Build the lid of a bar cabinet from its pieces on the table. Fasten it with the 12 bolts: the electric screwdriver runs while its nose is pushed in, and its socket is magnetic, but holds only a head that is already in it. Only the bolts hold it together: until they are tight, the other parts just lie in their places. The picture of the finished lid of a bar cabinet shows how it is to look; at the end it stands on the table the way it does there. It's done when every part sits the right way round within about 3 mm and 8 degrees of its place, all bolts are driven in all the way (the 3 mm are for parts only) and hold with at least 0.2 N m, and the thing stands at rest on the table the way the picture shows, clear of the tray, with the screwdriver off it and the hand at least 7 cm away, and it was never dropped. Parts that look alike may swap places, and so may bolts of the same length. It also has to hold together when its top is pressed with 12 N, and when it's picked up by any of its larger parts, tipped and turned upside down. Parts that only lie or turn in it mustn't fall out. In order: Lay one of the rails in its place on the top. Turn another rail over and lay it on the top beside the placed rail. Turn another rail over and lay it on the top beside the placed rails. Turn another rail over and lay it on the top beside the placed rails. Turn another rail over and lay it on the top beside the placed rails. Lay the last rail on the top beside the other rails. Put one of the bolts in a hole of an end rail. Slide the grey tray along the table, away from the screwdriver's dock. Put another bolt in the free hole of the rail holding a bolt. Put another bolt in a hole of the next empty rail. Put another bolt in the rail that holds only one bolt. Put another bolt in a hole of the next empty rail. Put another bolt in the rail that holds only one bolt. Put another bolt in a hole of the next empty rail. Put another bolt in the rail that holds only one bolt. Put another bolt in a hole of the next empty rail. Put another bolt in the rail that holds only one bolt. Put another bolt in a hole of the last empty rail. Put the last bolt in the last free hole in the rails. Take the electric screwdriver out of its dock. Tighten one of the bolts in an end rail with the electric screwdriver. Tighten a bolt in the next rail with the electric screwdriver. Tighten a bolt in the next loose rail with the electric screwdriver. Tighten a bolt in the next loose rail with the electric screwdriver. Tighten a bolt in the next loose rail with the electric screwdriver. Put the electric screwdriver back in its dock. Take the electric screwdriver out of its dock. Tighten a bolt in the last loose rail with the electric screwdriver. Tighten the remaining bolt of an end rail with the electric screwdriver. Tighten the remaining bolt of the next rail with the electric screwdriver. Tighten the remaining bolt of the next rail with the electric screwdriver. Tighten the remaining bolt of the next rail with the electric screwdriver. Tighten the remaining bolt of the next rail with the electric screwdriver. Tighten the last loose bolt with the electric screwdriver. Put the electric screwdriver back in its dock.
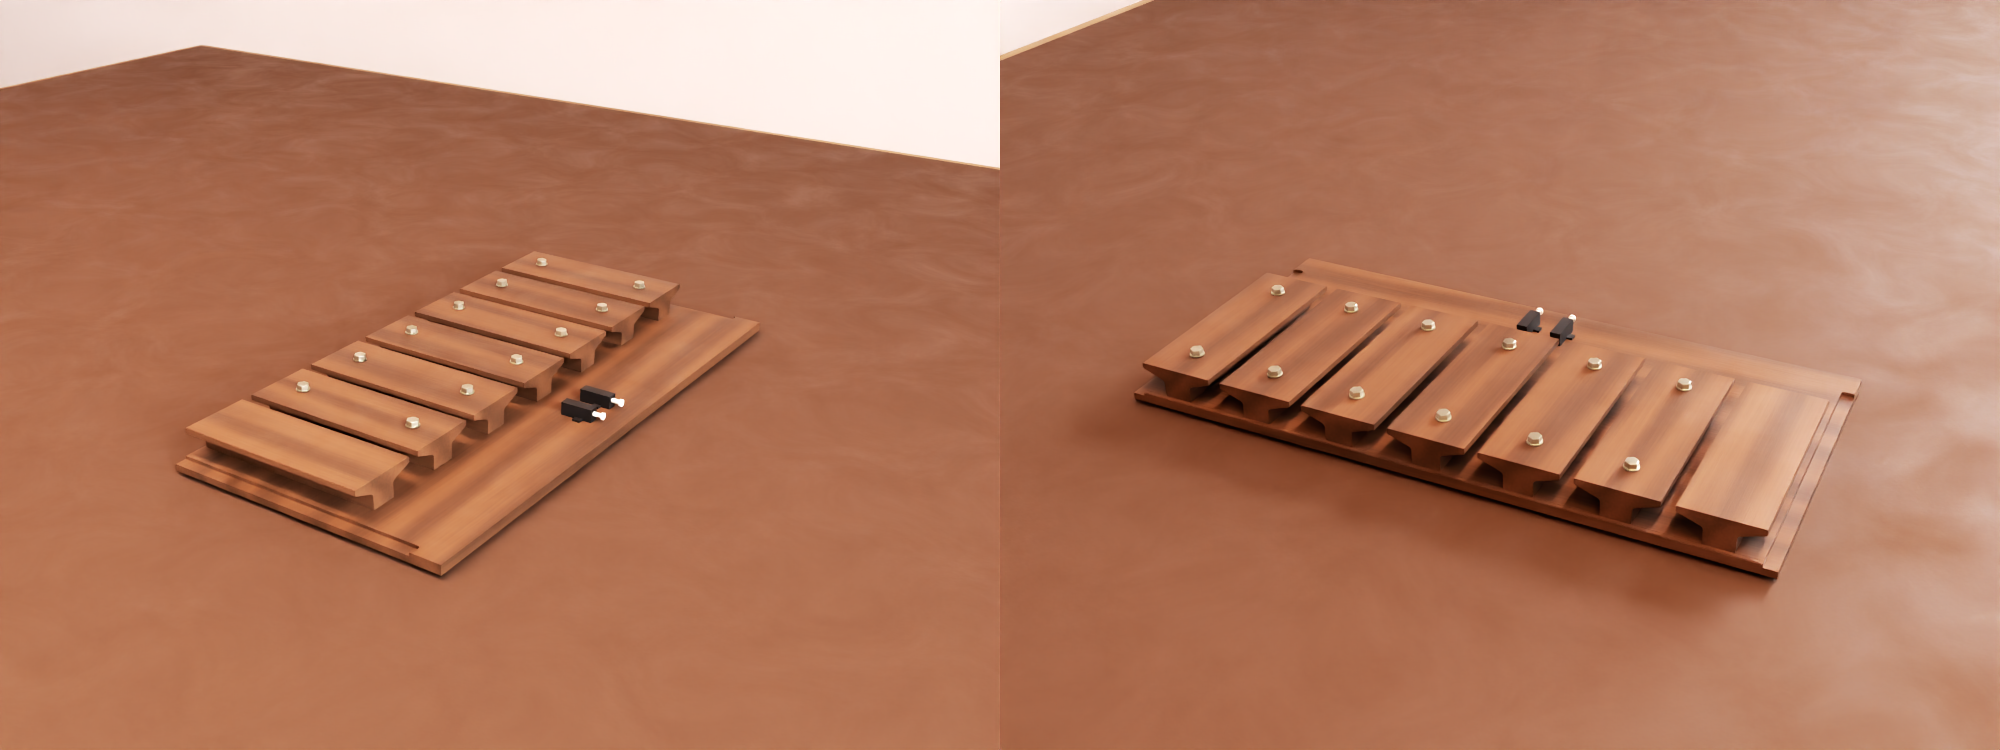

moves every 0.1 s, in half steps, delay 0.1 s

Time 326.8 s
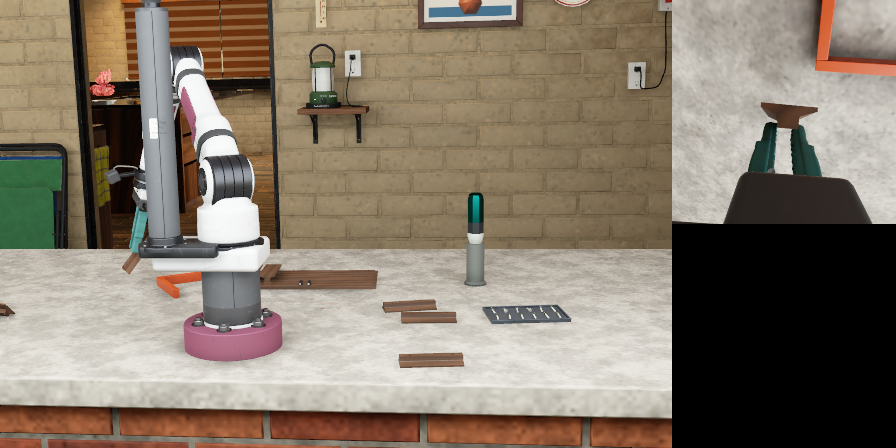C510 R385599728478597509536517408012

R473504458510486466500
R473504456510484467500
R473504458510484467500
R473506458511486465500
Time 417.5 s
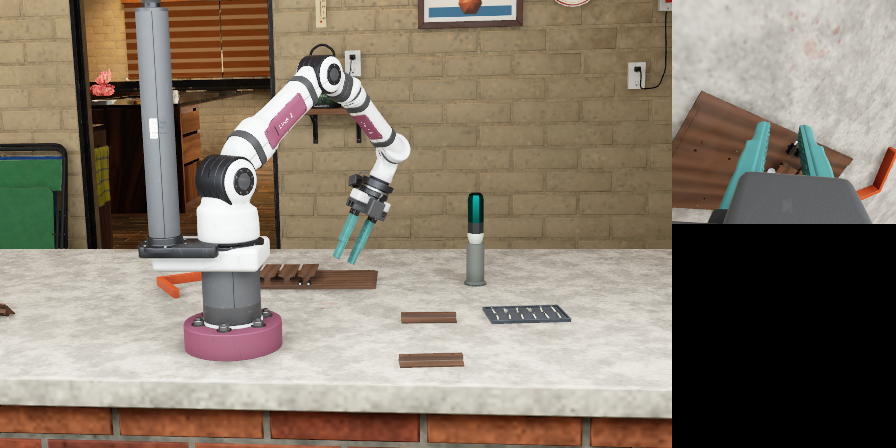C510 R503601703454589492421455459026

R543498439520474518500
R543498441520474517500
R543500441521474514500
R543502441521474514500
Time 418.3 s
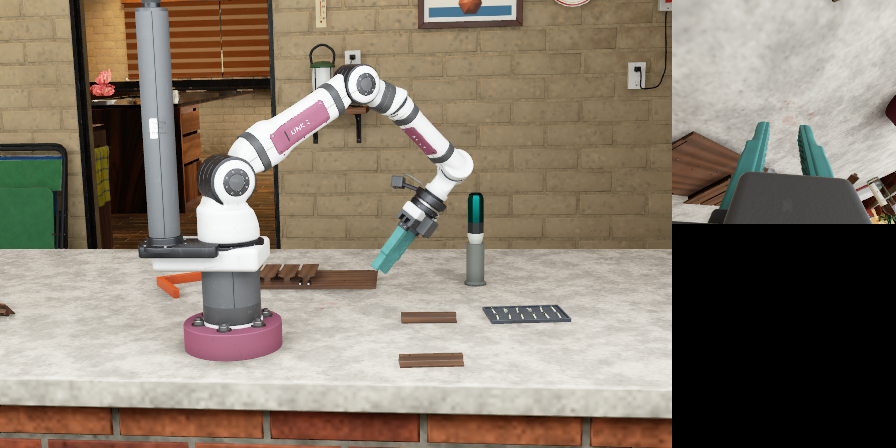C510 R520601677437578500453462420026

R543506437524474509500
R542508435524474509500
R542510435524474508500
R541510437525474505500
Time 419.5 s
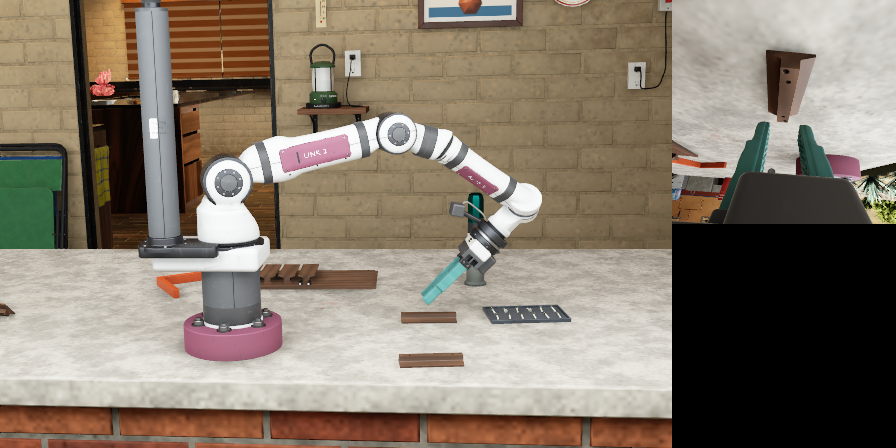C510 R539609649429570503492496400026

hold
hold
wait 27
R500504500
R500512500
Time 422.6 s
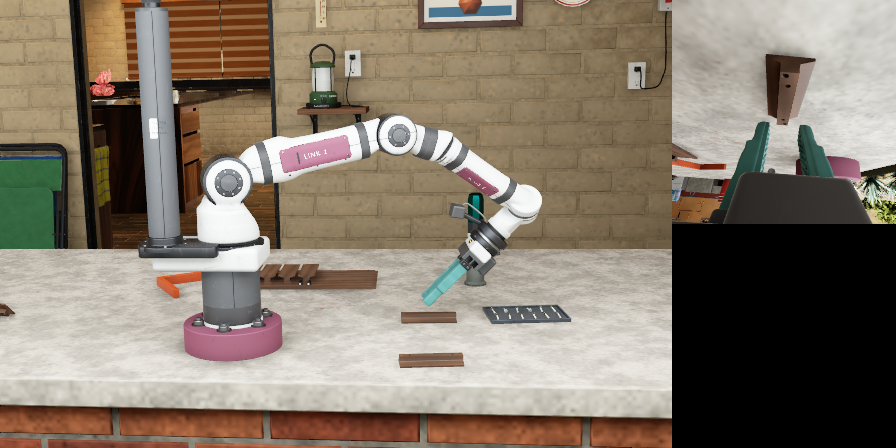C510 R539609649429570503492496400026

R500516500
R500516502
R500514502
R500512502
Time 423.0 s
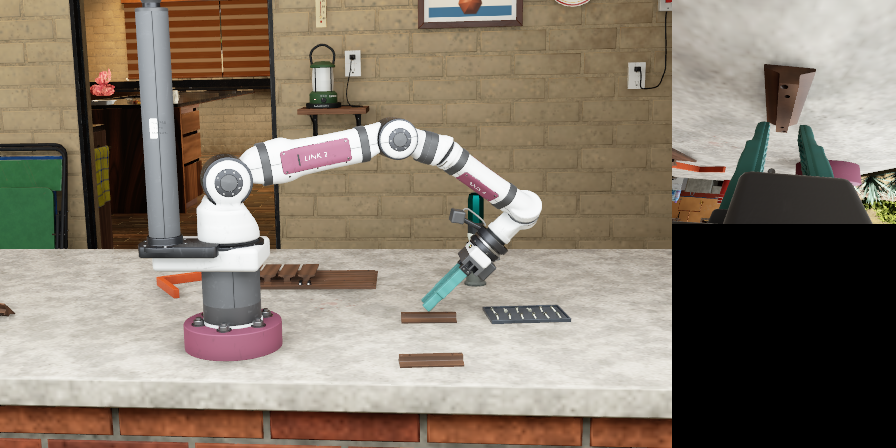C510 R539613650429570503492496400026

R500510500
R502508500
R502506500
hold
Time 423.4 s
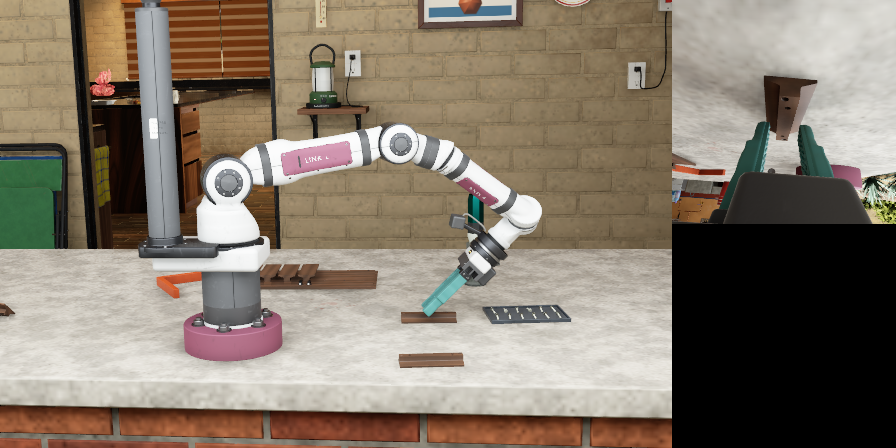C510 R539615650429570503492496400026

hold
R500500500502500500483
hold
R500500500500500500500
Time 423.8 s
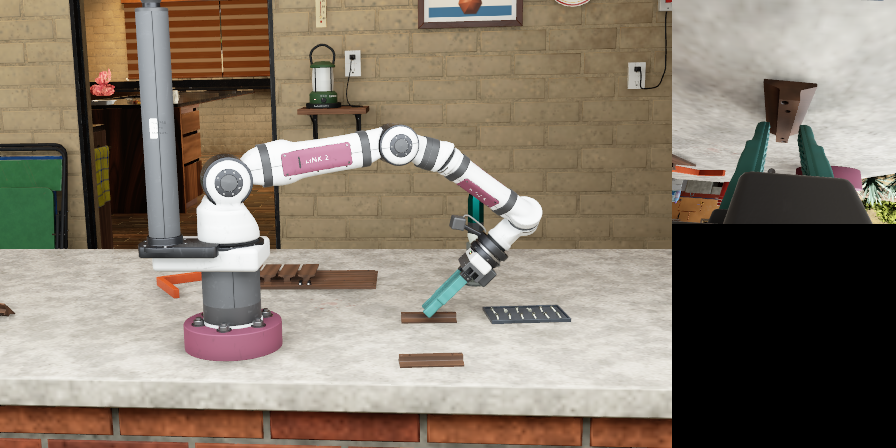C510 R539615650429570504492497400026

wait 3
R500502500500500500495
R500502500500500500504
hold
hold
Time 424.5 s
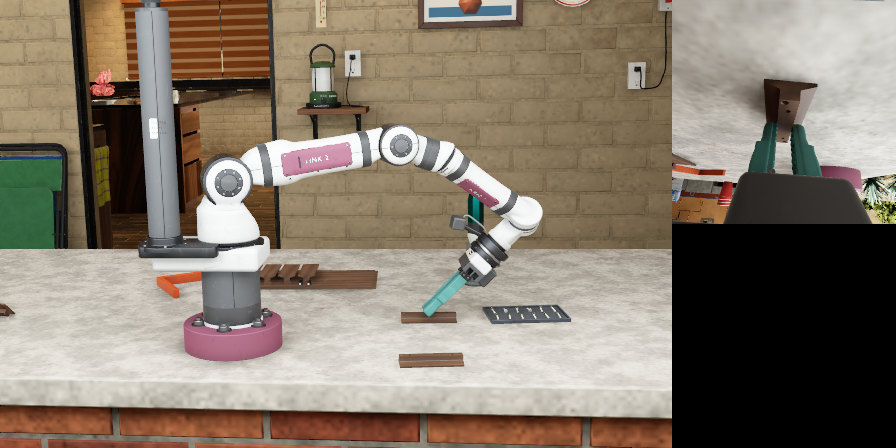C510 R539615650429570503492497400012

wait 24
R500494500
R500484500
R501470504497502496500
R500458512495504493500
R500458522489504486500
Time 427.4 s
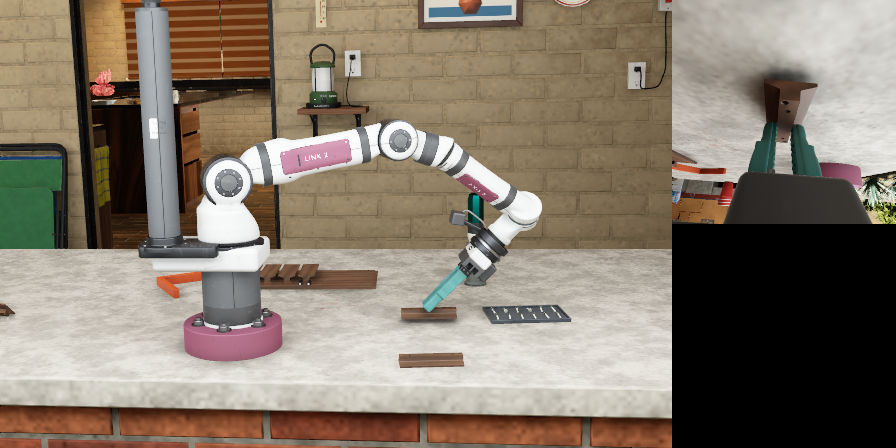C510 R539610650431572503491496401012

R500466533484508479500
R501476538480510471500
R500482541480512469500
R498486543482512469500
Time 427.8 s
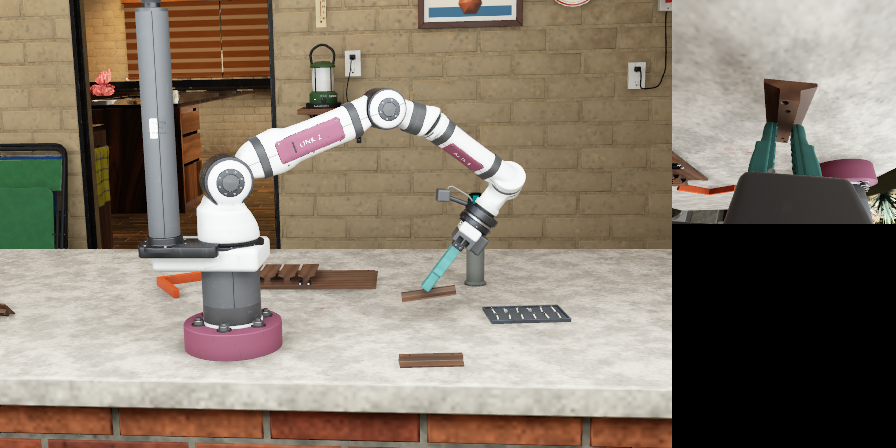C510 R539604657444583497484485402012

R499488545484512469500
R499490545484510469500
R496492544484510471500
R496494542484512469500
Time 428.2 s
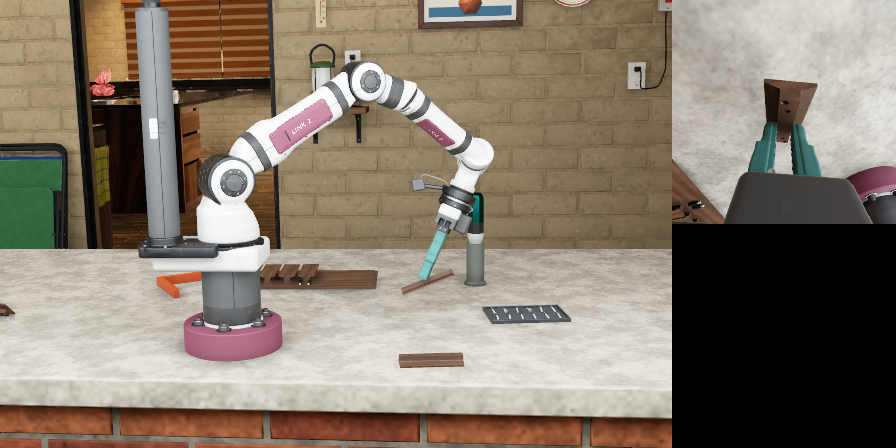C510 R539602667463592488472477407012

R496498542484512469500
R498498541484512469500
R498498541486512468500
R498496539487510466500
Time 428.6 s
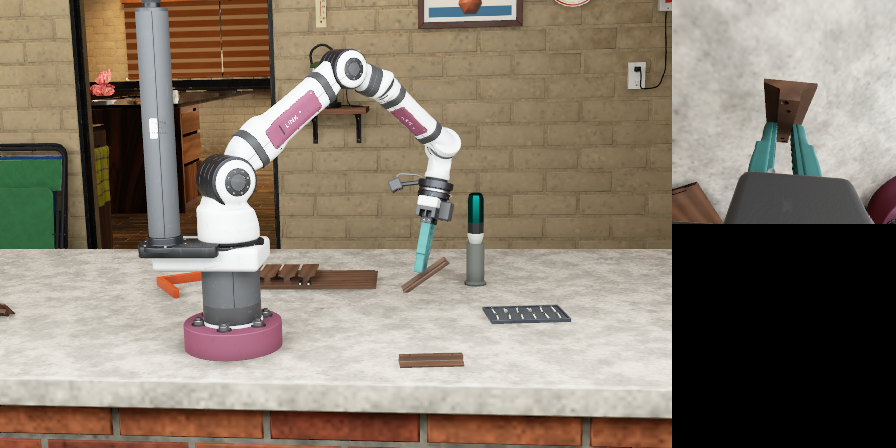C510 R538601675484596478458474413012

R498496539487510466500
R499498539488512468500
R498500543487512466500
R498500543489510465500
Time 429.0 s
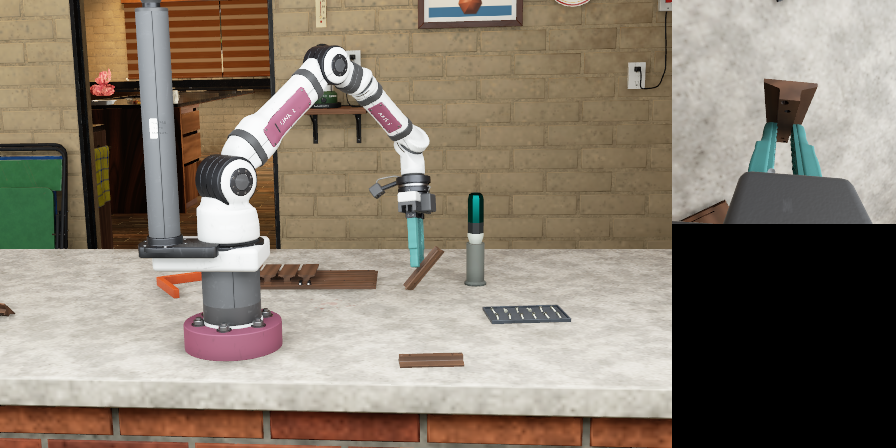C510 R538601684506595469446477419012

R498502541489510465500
R496502542489512465500
R496502544491512465500
R496504542491510465500
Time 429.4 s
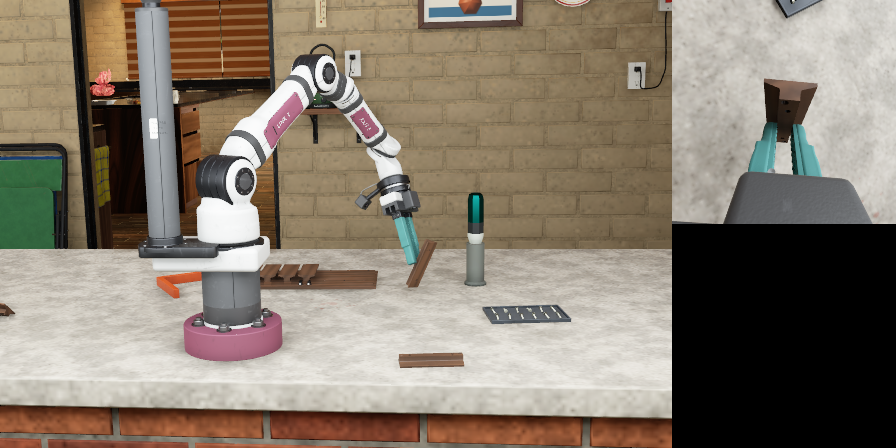C510 R537601693526587459434485426012

R498506541491510465500
R499508539493508467500
R500510533495508473500
R499512525496506478500
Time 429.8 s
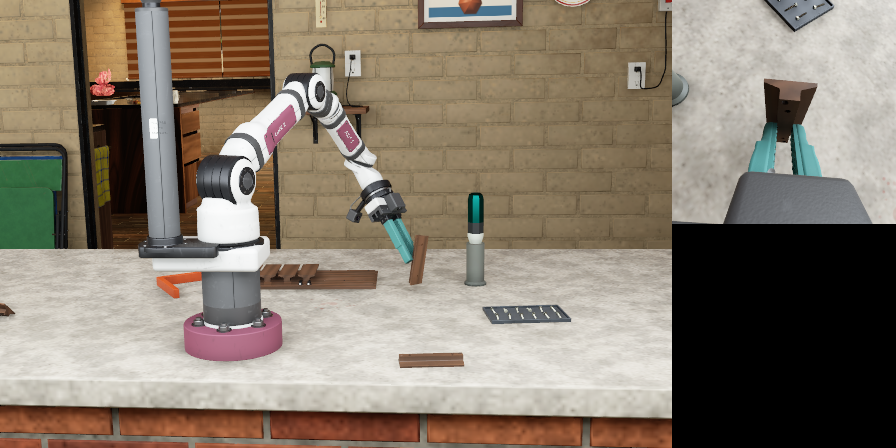C510 R537603702543576451427498431012

R499516515497502486500
R500518508499500494500
R501516504
R500514502
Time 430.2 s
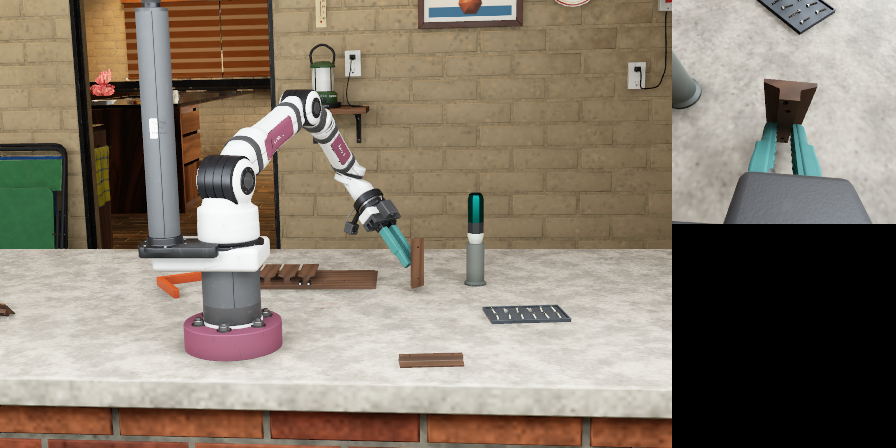C510 R537606705548571449426502433012

R500512500502500500500
R500508500
R500504498
hold
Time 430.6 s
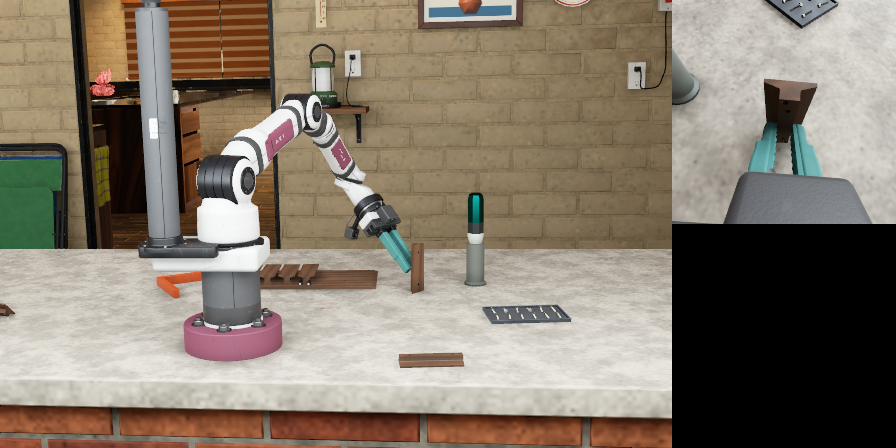C510 R537608705548571449426503433012

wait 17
R500500500500500500539
hold
hold
hold
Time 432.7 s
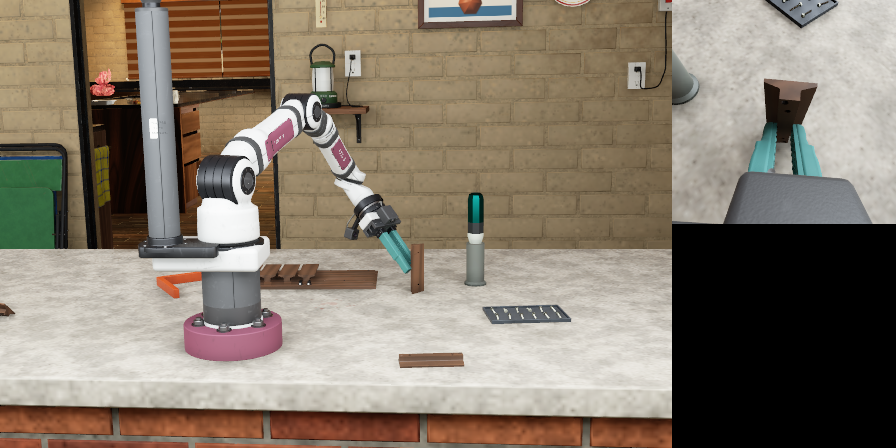C510 R537608704548571449426503433025

hold
hold
hold
R500500500502500502500
